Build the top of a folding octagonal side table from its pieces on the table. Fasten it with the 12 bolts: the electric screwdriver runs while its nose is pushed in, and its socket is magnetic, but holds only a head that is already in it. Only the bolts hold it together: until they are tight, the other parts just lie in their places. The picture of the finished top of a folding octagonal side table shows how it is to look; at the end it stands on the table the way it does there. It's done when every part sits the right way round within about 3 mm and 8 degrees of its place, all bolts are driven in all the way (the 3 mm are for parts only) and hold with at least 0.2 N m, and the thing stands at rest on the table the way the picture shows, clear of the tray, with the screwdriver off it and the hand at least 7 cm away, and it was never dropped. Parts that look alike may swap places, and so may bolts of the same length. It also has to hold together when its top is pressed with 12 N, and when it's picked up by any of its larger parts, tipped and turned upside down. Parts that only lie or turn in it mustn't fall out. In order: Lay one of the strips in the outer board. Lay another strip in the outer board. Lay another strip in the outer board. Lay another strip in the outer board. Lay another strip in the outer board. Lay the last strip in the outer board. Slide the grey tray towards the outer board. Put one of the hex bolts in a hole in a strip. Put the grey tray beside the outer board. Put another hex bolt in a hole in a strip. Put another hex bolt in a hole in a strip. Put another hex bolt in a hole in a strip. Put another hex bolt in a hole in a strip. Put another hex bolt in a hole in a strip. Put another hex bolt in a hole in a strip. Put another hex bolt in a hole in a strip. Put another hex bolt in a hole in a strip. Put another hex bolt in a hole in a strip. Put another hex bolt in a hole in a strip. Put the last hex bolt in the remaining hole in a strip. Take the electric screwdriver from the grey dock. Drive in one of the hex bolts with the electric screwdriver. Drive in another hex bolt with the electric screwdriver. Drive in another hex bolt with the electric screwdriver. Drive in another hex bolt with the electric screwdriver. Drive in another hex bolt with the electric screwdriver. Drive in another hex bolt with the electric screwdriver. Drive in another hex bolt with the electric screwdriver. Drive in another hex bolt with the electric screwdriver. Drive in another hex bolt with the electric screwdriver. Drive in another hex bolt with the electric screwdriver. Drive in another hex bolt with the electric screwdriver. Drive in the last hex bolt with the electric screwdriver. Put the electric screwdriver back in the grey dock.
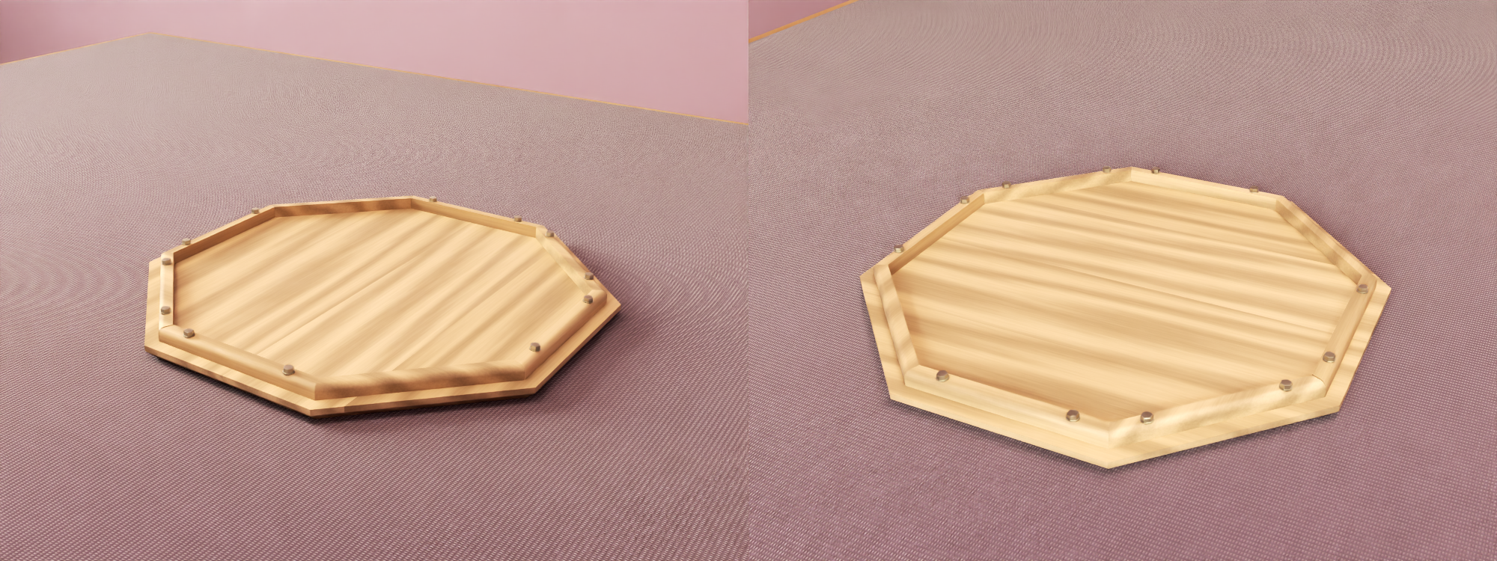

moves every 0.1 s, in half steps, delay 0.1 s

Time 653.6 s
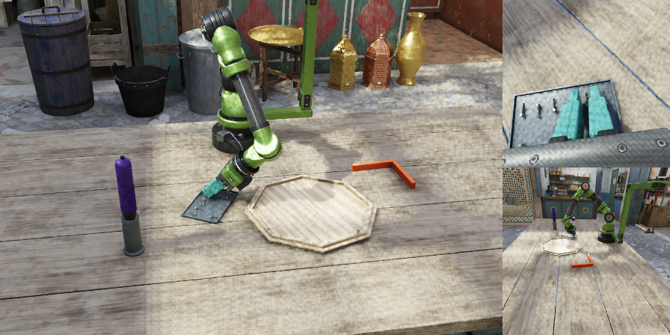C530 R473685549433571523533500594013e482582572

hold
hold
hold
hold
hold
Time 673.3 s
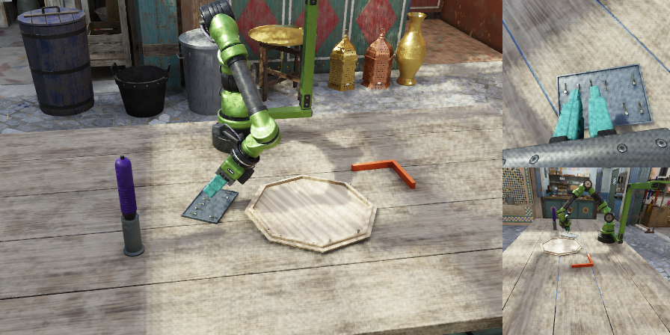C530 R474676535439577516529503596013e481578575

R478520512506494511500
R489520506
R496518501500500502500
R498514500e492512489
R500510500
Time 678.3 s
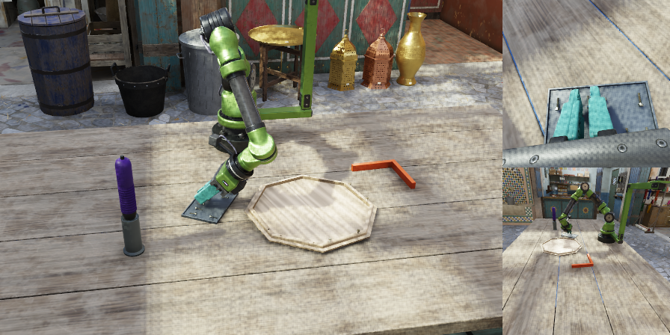C530 R468683538431571517525500597013e481583571

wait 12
R500502500
R500506500500502500500
R498508500
R500508502500502500500
R500508502500502500500
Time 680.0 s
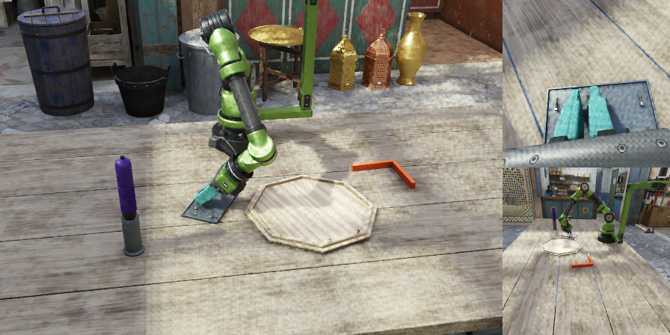C530 R468684538432571518526500597013e481583570

R500508500502502500500
R500506500500502500500
R500504502500502500500
hold
hold
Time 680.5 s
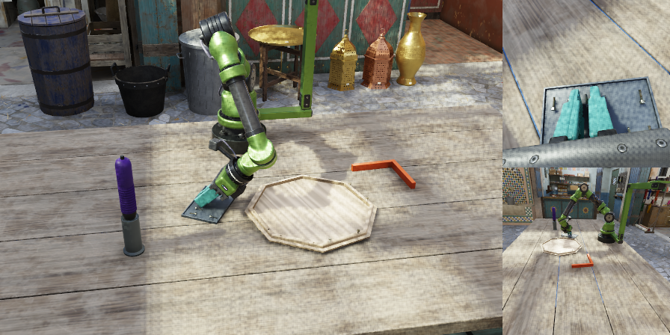C530 R468685538432571520528500596013e481585569

R498500500500500500487
hold
R500500500
hold
hold
hold
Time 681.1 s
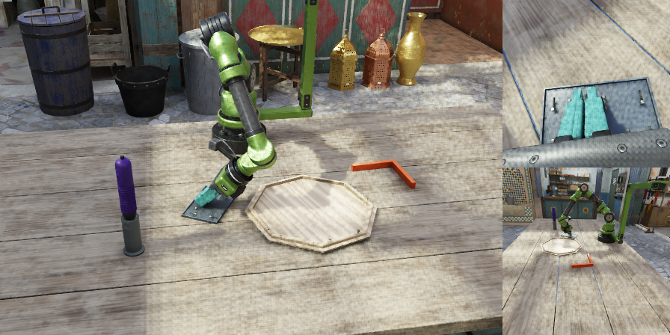C530 R468685538432571520528500596006e481585569

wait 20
R500496500
R498486500
R502474502502498498500
R510462500503496495500
R525462502505492491500
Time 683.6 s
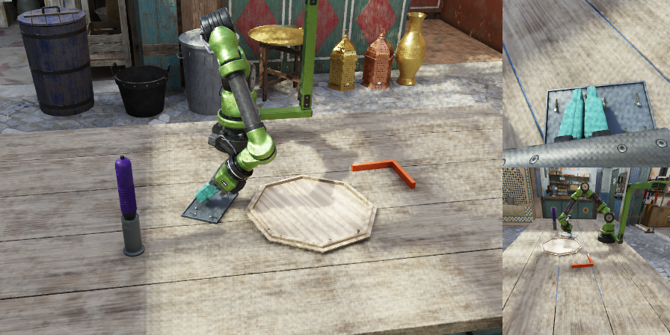C530 R469681539433571519527499596006e481583571

R539470506508486485500
R550478510511482480500
R559482511514480475500
R561486512514480473500e491486520
R559488513514478473500
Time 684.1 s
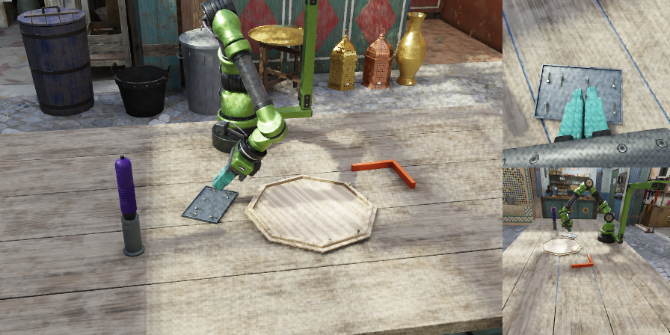C530 R481674541444581517510486599006e482576578

R559488513514478473500
R563488512514478473500
R563490514514478473500
R563494514514478473500
R563494514514478473500
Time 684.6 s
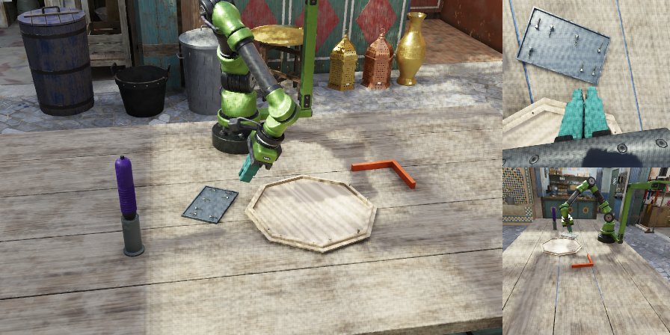C530 R498671544461590518485474595006e480573582

R561492514514478473500e485506494
R561494514514478473500
R559496513516478473500
R559498513516478473500
R559502513514478471500
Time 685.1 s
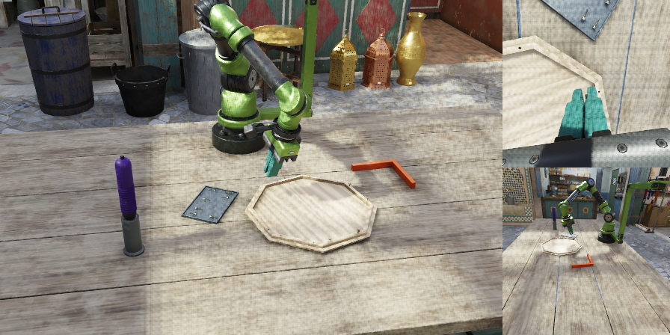C530 R515670548480595525458469585006e478575580

R559504515514478471500
R561504514514478473500
R561504514514478473500
R561506516514478473500
R561508516514478473500
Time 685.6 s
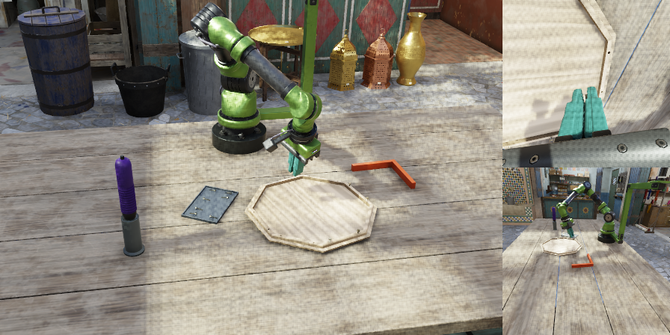C530 R531671552499594535434473570006e476581574

R562508518514478473500e498542464
R562508518514480471500
R562512518514478471500
R559514516512478474500
R555514515512482476500
